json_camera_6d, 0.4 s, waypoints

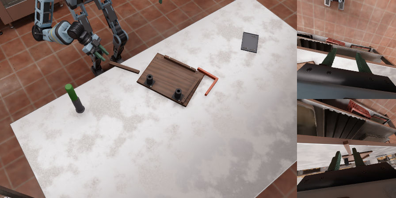R -249 -244 1439, 65 57 50, 37 -82 45, 36. L 99 -597 1506, -1 49 87, 81 -51 29, 60. Base. Camera 1961, 1 -48 -88
{"right": {"position": [-0.249, -0.244, 1.439], "rotation": [-0.665, 0.105, 0.739, 0.367, -0.816, 0.446], "gripper": 0.036}, "left": {"position": [0.099, -0.597, 1.506], "rotation": [-0.585, -0.712, 0.389, 0.811, -0.508, 0.291], "gripper": 0.060}, "base": [0.000, 0.000, 0.000]}

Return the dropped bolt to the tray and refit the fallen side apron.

{"right": {"position": [-0.254, -0.243, 1.444], "rotation": [-0.667, 0.106, 0.738, 0.366, -0.816, 0.448], "gripper": 0.036}, "left": {"position": [0.099, -0.597, 1.507], "rotation": [-0.585, -0.714, 0.385, 0.811, -0.508, 0.289], "gripper": 0.060}, "base": [0.000, 0.000, 0.000]}
